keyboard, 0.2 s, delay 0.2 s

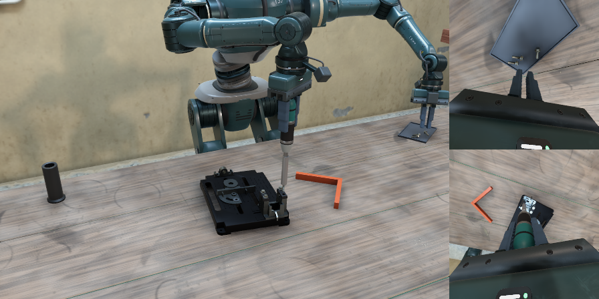R 142 388 889, 1 100 -1, -61 0 -79, 30. L 693 602 1366, -5 96 -26, 98 0 -20, 10. Base. Camera 655, 0 45 89, 100 0 0

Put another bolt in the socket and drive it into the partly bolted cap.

R> x30 L> d8 f3 w4 i1 q3
